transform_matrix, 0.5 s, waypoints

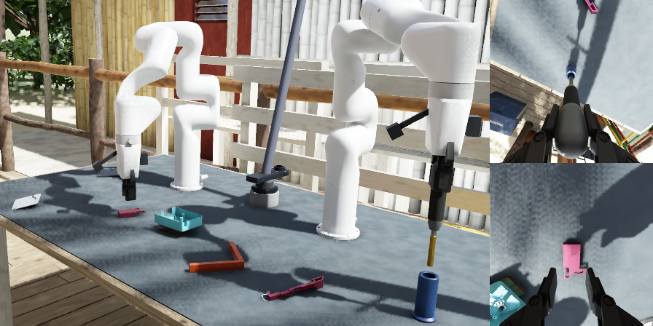R 415 -202 82, 0 0 -100, -42 -91 0, 42. L 354 704 297, -1 1 -100, -87 -50 1, 35. Camera 1287 1016 518, -74 -64 -22, -66 75 4
right matrix: 0.909 -0.417 0.005 0.415 -0.417 -0.909 -0.002 -0.202 0.005 0.000 -1.000 0.082; gripper: 0.042
left matrix: 0.499 -0.866 -0.012 0.354 -0.866 -0.499 0.005 0.704 -0.011 0.008 -1.000 0.297; gripper: 0.035

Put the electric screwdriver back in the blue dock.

right matrix: 0.912 -0.410 0.006 0.416 -0.410 -0.912 0.004 -0.202 0.004 -0.006 -1.000 0.082
left matrix: 0.497 -0.868 -0.012 0.353 -0.868 -0.497 0.000 0.704 -0.006 0.010 -1.000 0.256; gripper: 0.000
